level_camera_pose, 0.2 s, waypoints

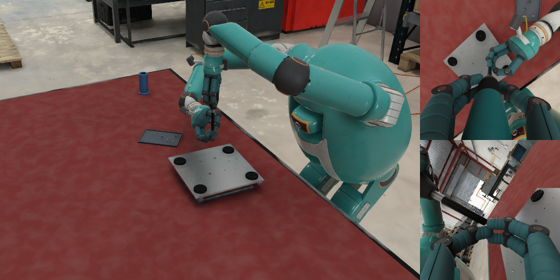R 31 764 1310, 39 0 -92, -52 83 -22, 0, tips 0 -4 129, 12 4 130, -12 3 130. L 24 643 1312, 0 100 0, 29 0 96, 22, tips 0 20 145, 12 -19 146, -12 -20 146. Base. Camera 913, 1 52 86, 100 -2 0
R508691577539500408448583478000t500500500i500500500m500500500 L506661578500600500529500596022t500500500i500500500m500500500 B500500500

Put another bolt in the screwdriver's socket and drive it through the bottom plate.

Rt500495500i500504500m500506500 L506661578500600500529500596007t500467482i500524489m500526489
